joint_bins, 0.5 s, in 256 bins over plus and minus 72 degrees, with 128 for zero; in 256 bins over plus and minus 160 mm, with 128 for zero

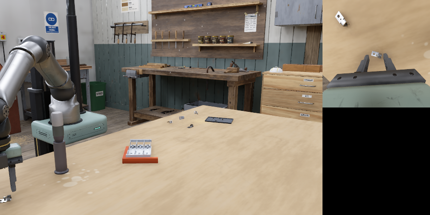R joints 47 53 -2 68 2 58 -35, 479 -489 35, 1 -1 -100, 25 97 0, 42. Torso joints 424. Base. Camera 1285 -782 430, -61 76 -22, 78 63 0

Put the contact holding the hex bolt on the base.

124 132 121 121 133 138 157 98 128 128 128 128
